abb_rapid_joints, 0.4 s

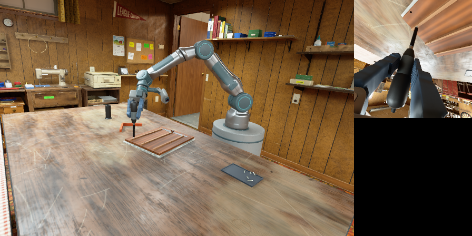R joints 31 38 86 54 58 -109, 679 -196 915, 49 50 -72, -73 69 -1, 30. Torso joints 54. Base. Camera 1193 682 1213, -64 -71 -28, -75 66 7
MoveAbsJ [31.3,38.4,86.0,53.7,57.7,-109.2], vmax, fine, tool0;
g_MoveTo 30.1;
Set_torso [54.3];
Set_base [0.0,0.0,0.0];

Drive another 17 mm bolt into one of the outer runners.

MoveAbsJ [31.4,39.0,85.5,53.6,57.8,-109.3], vmax, fine, tool0;
g_MoveTo 21.4;
